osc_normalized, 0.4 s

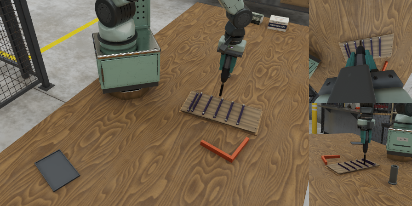R 202 374 182, -4 0 -100, 62 78 -3, 30. Camera 1068 -147 809, -74 19 -65, 24 97 1

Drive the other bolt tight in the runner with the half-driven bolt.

[0.113, 0.080, 0.000, -0.121, 0.178, 0.002, 1.00]
